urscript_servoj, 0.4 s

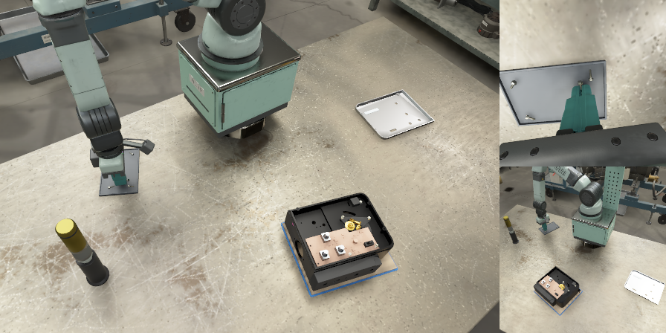R joints 96 55 17 124 100 -14 -74, 57 -396 23, 0 0 -100, 93 -37 0, 2. Camera 662 -489 829, -46 40 -80, 57 82 8
servoj([1.6680, 0.9630, 0.2890, 2.1578, 1.7482, -0.2418, -1.2988])
rq_move(251)

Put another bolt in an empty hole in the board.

servoj([1.7058, 0.9548, 0.3015, 2.1619, 1.7673, -0.2517, -1.3476])
rq_move(255)
